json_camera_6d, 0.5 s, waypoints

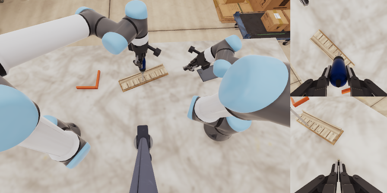R 254 -175 895, -51 22 83, 50 -71 50, 2. L -17 -180 764, 5 42 91, -35 86 -38, 36. Camera 841, 0 -41 -91
{"right": {"position": [0.254, -0.175, 0.895], "rotation": [-0.700, -0.671, -0.246, 0.503, -0.707, 0.497], "gripper": 0.002}, "left": {"position": [-0.017, -0.180, 0.764], "rotation": [0.937, 0.296, -0.185, -0.346, 0.859, -0.378], "gripper": 0.036}}

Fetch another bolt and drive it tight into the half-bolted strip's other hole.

{"right": {"position": [0.177, -0.163, 0.880], "rotation": [-0.684, -0.464, -0.563, 0.175, -0.854, 0.490], "gripper": 0.000}, "left": {"position": [-0.017, -0.178, 0.768], "rotation": [0.937, 0.299, -0.180, -0.346, 0.860, -0.376], "gripper": 0.026}}
